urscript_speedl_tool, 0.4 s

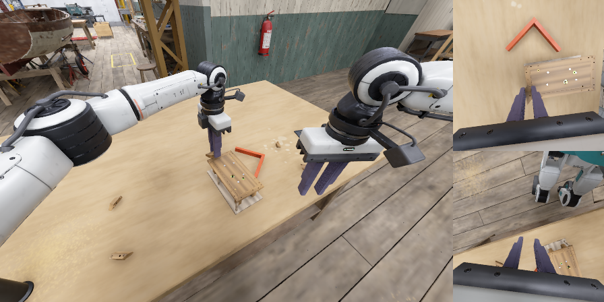R 205 334 224, 1 100 0, -100 1 -3, 30. L -39 399 423, 0 100 0, 52 0 -86, 16. Base. Camera 1257, 0 68 73, 100 0 0

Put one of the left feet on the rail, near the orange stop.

speedl(in_tool([0.000, 0.000, 0.000, 0.00, 0.00, 0.00]), a=5) # right
rq_move(196) # right
speedl(in_tool([-0.002, -0.001, 0.009, 0.00, 0.00, 0.00]), a=5) # left
rq_move(233) # left
set_base([0.000, 0.000, 0.000])
